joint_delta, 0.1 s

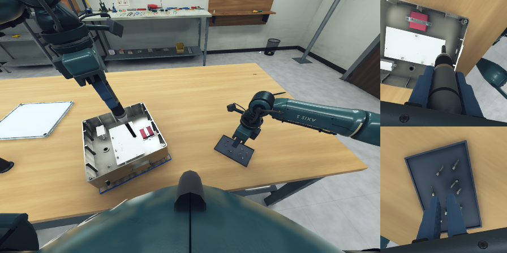R joints 73 50 -88 106 -101 76 4, 434 -190 49, 1 12 -99, 80 -60 -6, 10. L joints 110 54 -86 114 -70 99 3, 391 203 304, 2 -8 -100, -86 -51 2, 29. Torso joints 349. Base. Head 0 48. Camera 108 0 515, 67 0 -74, 0 -100 0

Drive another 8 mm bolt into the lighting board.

R501535488524474525557500 L489507460551466482606486 B500500500
